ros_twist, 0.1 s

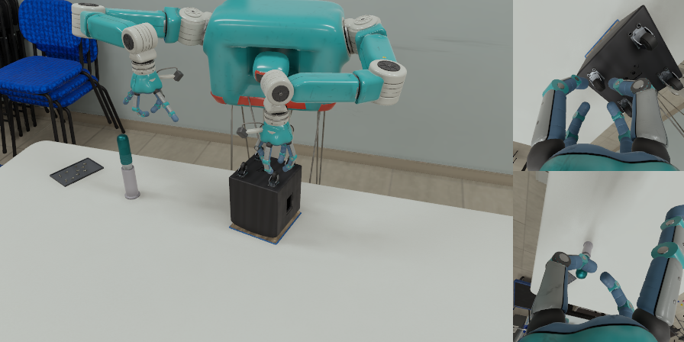R 404 -294 1059, 1 0 -100, 91 -42 1, 11, tips 0 -12 111, 97 0 108, 0 13 111, -96 0 108. L 492 72 991, 0 -1 -100, -32 -95 0, 42, tips 0 28 123, 28 0 123, 0 -28 123, -28 0 123. Base. Camera 1586 237 1693, -82 -16 -55, -19 98 -1

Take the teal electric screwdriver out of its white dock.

right_twist: {linear: {x: 0.000, y: 0.000, z: 0.000}, angular: {x: 0.00, y: 0.00, z: 0.00}}
right_gripper: {position: 0.011}
right_thumb: {thumb_x: 0.000, thumb_y: 0.000, thumb_z: 0.000}
right_index: {index_x: 0.000, index_y: 0.000, index_z: 0.000}
right_middle: {middle_x: 0.000, middle_y: 0.000, middle_z: 0.000}
right_ring: {ring_x: 0.000, ring_y: 0.000, ring_z: 0.000}
left_twist: {linear: {x: -0.031, y: 0.079, z: 0.018}, angular: {x: 0.00, y: 0.00, z: 0.51}}
left_gripper: {position: 0.069}
left_thumb: {thumb_x: 0.000, thumb_y: 0.030, thumb_z: 0.000}
left_index: {index_x: 0.030, index_y: 0.000, index_z: 0.000}
left_middle: {middle_x: 0.000, middle_y: -0.030, middle_z: 0.000}
left_ring: {ring_x: -0.032, ring_y: 0.000, ring_z: 0.000}
cmd_vel: {linear: {x: 0.000, y: 0.000}, angular: {z: 0.00}}
